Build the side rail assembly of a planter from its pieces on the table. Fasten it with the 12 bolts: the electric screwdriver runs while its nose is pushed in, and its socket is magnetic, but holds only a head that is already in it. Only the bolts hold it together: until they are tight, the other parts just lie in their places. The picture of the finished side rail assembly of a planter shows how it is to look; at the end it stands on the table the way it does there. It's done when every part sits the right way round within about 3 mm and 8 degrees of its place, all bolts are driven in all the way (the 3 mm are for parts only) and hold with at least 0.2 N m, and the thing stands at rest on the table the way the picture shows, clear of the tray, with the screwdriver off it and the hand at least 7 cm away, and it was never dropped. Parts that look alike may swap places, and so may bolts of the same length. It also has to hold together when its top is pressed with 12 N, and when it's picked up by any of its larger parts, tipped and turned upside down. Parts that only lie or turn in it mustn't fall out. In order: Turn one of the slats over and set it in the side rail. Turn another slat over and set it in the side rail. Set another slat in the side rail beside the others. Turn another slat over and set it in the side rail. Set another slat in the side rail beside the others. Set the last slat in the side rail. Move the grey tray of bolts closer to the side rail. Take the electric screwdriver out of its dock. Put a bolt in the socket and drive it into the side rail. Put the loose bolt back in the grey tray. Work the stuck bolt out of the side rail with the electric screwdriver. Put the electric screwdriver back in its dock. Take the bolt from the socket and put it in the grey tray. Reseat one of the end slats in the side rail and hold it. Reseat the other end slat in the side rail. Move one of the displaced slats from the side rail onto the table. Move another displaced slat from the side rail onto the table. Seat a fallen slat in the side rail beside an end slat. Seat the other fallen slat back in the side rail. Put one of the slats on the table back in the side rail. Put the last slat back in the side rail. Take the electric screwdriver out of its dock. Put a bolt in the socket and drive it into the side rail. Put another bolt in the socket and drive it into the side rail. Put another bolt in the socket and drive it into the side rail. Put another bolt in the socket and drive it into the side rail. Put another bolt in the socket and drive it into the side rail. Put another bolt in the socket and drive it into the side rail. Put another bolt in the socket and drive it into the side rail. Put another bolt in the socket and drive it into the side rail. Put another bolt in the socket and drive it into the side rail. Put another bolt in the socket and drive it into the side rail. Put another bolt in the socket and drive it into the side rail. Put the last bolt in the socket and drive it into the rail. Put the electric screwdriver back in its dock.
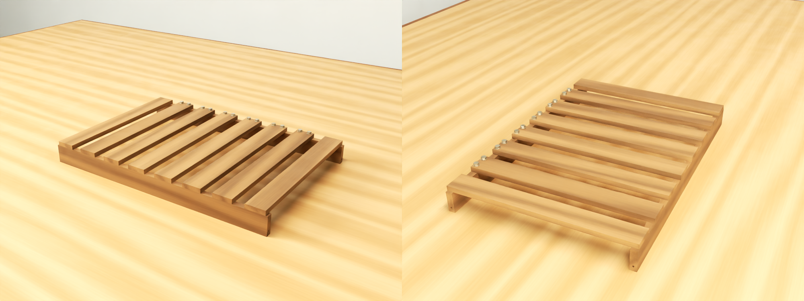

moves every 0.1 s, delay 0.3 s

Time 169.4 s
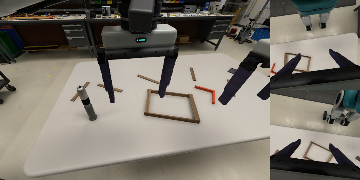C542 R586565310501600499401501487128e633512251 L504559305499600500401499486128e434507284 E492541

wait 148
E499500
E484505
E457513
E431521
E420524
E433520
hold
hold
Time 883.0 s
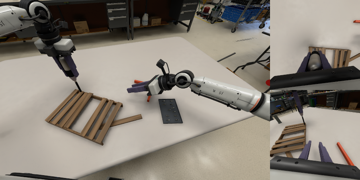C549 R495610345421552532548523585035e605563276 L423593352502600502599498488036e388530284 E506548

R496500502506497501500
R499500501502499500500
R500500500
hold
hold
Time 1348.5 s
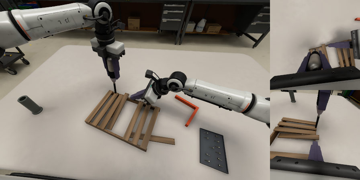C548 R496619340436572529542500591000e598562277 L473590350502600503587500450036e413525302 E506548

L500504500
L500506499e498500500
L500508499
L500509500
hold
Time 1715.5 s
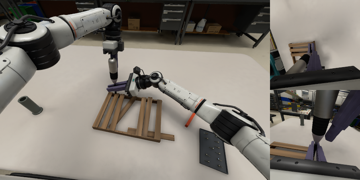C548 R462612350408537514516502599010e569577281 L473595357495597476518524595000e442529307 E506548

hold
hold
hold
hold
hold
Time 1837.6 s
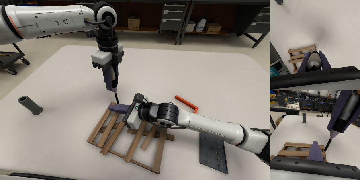C548 R471609317419545538543501590000e595581267 L474590334494600495543507590036e412521301 E506548

hold
hold
hold
hold
hold
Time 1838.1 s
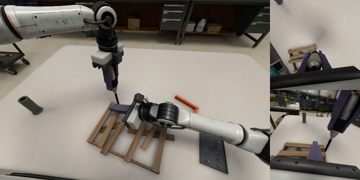C548 R471609317419545538543502590000e595581267 L474590334495600495543507590036e412521301 E506548

hold
hold
hold
hold
L500501500
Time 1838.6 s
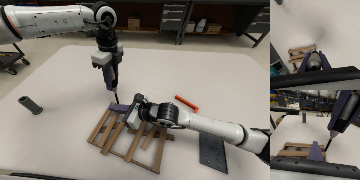C548 R471609317419545538543502590000e595581267 L474590334495600495543507590036e412521301 E506548

hold
hold
hold
hold
hold
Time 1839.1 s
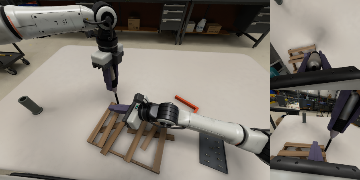C548 R471609317419545538543501590000e595581267 L474590334495600495543506590036e412521301 E506548

hold
hold
hold
hold
hold
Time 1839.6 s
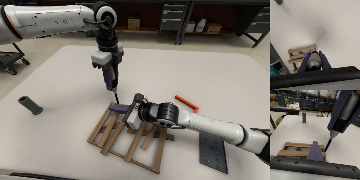C548 R471609317419545538543502590000e595581267 L474590334495600495543507590036e412521301 E506548

hold
hold
hold
hold
hold
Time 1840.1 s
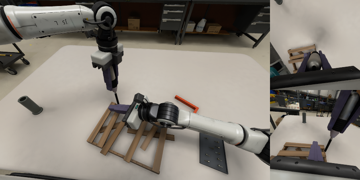C548 R471609317419545538543501590000e595581267 L474590334495600495543506590036e412521301 E506548

hold
hold
hold
L500502500
L500500500
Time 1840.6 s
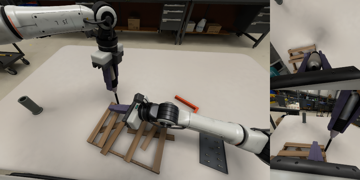C548 R471609317419545538543502590000e595581267 L474590334495600495543507590036e412521301 E506548

L500500500
hold
hold
hold
hold
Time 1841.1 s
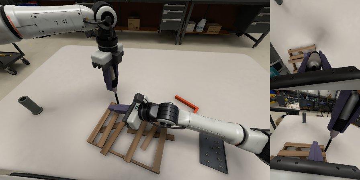C548 R471609317419545538543502590000e595581267 L474590334495600495543506590036e412521301 E506548

hold
hold
hold
hold
hold
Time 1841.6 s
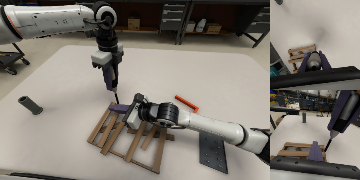C548 R471609317419545538543502590000e595581267 L474590334495600495543507590035e412521301 E506548

hold
hold
hold
hold
hold
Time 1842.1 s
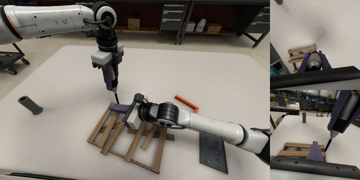C548 R471609317419545538543502590000e595581267 L474590334495600495543507590036e412521301 E506548

hold
hold
hold
hold
hold
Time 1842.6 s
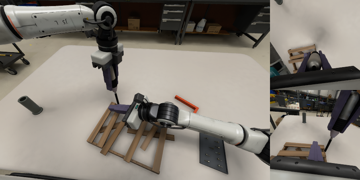C548 R471609317419545538543502590000e595581267 L474590334495600495543507590036e412521301 E506548

hold
hold
hold
hold
hold
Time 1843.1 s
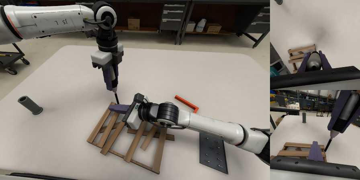C548 R471609317419545538543502590000e595581267 L474590334495600495543507590036e412521301 E506548

hold
hold
hold
hold
hold
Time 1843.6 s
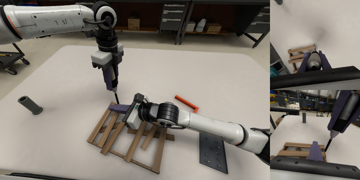C548 R471609317419545538543502590000e595581267 L474590334495600495543506590036e412521301 E506548

hold
hold
hold
hold
hold
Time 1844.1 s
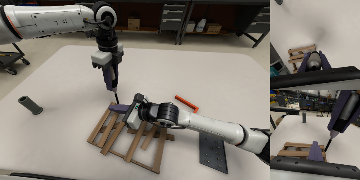C548 R471609317419545538543502590000e595581267 L474590334495600495543506590036e412521301 E506548

hold
hold
hold
hold
hold
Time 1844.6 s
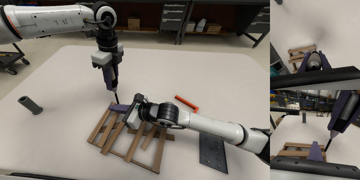C548 R471609317419545538543502590000e595581267 L474590334495600495543506590036e412521301 E506548

hold
hold
hold
hold
hold
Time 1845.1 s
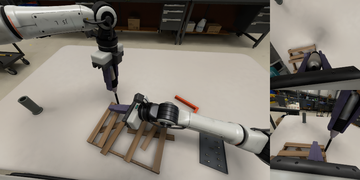C548 R471609317419545538543502590000e595581267 L474590334495600495543507590036e412521301 E506548

hold
hold
hold
hold
hold
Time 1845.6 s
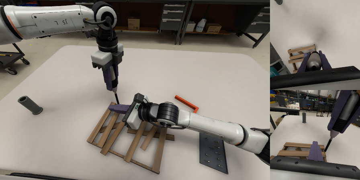C548 R471609317419545538543502590000e595581267 L474590334495600495543506590036e412521301 E506548

hold
hold
hold
hold
hold
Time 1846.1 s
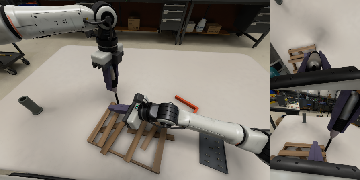C548 R471609317419545538543502590000e595581267 L474590334495600495543506590036e412521301 E506548

hold
hold
hold
hold
hold
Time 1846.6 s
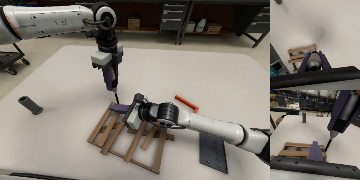C548 R471609317419545538543502590000e595581267 L474590334495600496543506590036e411521301 E506548

hold
hold
hold
hold
hold
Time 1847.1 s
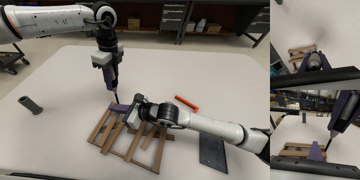C548 R471609317419545538543502590000e595581267 L474590334495600495543506590036e412521301 E506548

hold
hold
hold
hold
hold
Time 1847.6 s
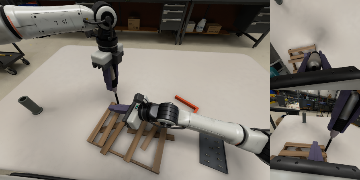C548 R471609317419545538543502590000e595581267 L474590334495600495543506590036e412521301 E506548

hold
hold
hold
hold
hold
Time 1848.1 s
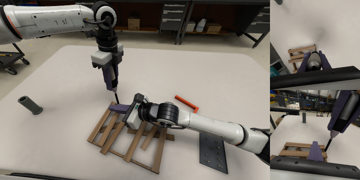C548 R471609317419545538543502590000e595581267 L474590334495600495543506590036e412521301 E506548

hold
hold
hold
hold
hold
hold
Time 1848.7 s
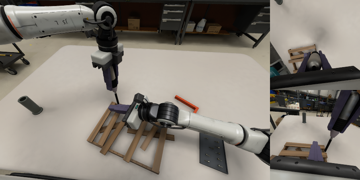C548 R471609317419545538543502590000e595581267 L474590334495600495543507590036e412521301 E506548

hold
hold
hold
hold
hold
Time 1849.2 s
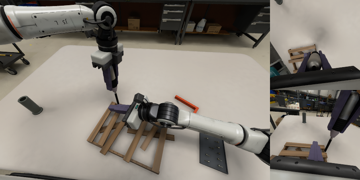C548 R471609317419545538543502590000e595581267 L474590334495600495543507590036e412521301 E506548

hold
hold
hold
hold
hold
hold
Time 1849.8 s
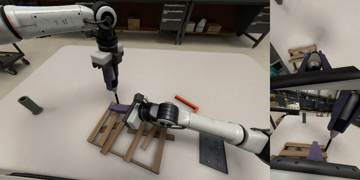C548 R471609317419545538543502590000e595581267 L474590334495600495543506590036e412521301 E506548

hold
hold
hold
hold
hold
hold
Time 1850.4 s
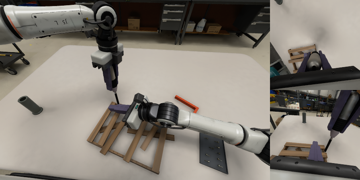C548 R471609317419545538543502590000e595581267 L474590334495600495543507590036e412521301 E506548

hold
hold
hold
hold
hold
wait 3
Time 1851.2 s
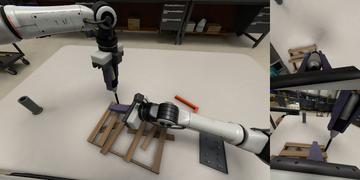C548 R471609317419545538543502590000e595581267 L474590334495600495543507590036e412521301 E506548

hold
hold
hold
hold
hold
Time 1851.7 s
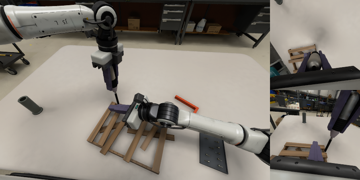C548 R471609317419545538543502590000e595581267 L474590334495600495543507590036e412521301 E506548

hold
hold
hold
hold
hold
hold
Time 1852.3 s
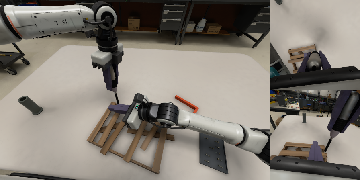C548 R471609317419545538543502590000e595581267 L474590334495600495543506590036e412521301 E506548

hold
hold
hold
hold
hold
hold
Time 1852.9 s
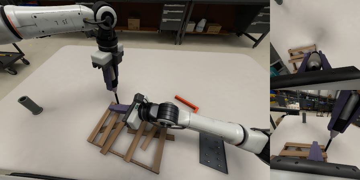C548 R471609317419545538543502590000e595581267 L474590334495600495543506590036e412521301 E506548

L500500501
L500498501
L500497500
L500496500
L500496500
L500497500
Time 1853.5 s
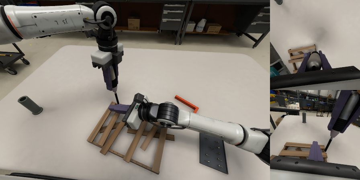C548 R471609317419545538543502590000e595581267 L474590334495600495543507590036e412521301 E506548

hold
hold
hold
hold
hold
hold
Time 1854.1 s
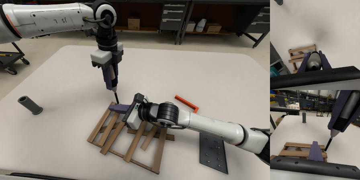C548 R471609317419545538543502590000e595581267 L474589334495600495543506590036e412520301 E506548

hold
hold
hold
hold
hold
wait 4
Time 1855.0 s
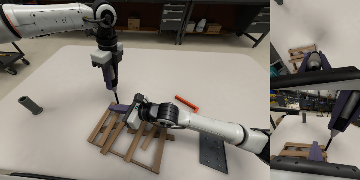C548 R471609317419545538543502590000e595581267 L474589334495600495543506590036e412520301 E506548

hold
hold
hold
hold
hold
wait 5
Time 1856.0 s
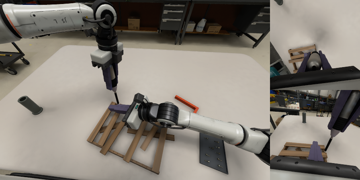C548 R471609317419545538543502590000e595581267 L474589334495600495543506590036e412520301 E506548

hold
hold
hold
hold
hold
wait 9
